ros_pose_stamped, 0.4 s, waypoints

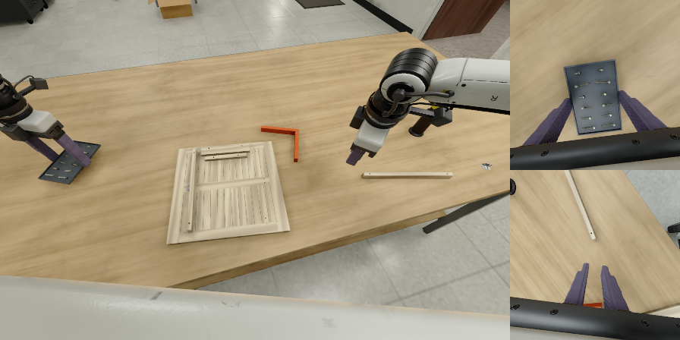R 510 -231 104, 20 -11 -97, -87 44 -23, 25. L 487 580 46, 0 0 -100, -11 -99 0, 96. Base. Head 4 55. Camera 143 6 537, 57 4 -82, 7 -100 0
right_pose: {position: {x: 0.5101, y: -0.2315, z: 0.1042}, orientation: {x: -0.519, y: 0.847, z: -0.099, w: 0.060}}
right_gripper: {position: 0.0250}
left_pose: {position: {x: 0.4873, y: 0.5802, z: 0.0458}, orientation: {x: -0.999, y: 0.054, z: 0.001, w: 0.001}}
left_gripper: {position: 0.0958}
base: {forward: 0.0000, left: 0.0000, turn_left: 0.000}
head: {pan: 0.070, tilt: 0.959}

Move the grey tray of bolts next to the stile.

right_pose: {position: {x: 0.5097, y: -0.2320, z: 0.1043}, orientation: {x: -0.518, y: 0.847, z: -0.099, w: 0.060}}
left_pose: {position: {x: 0.4273, y: 0.4963, z: 0.0473}, orientation: {x: -0.959, y: 0.284, z: 0.001, w: -0.001}}
left_gripper: {position: 0.0860}
head: {pan: 0.067, tilt: 0.958}
